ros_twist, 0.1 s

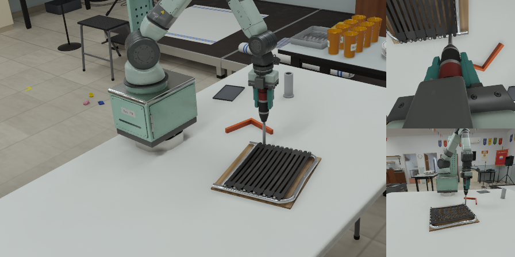R 373 173 183, 0 0 -100, -96 -28 0, 37. Camera 1361 -1194 1006, -62 63 -47, 74 67 -8

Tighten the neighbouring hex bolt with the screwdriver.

twist: {linear: {x: 0.000, y: 0.000, z: 0.000}, angular: {x: 0.00, y: 0.00, z: 0.00}}
gripper: {position: 0.000}
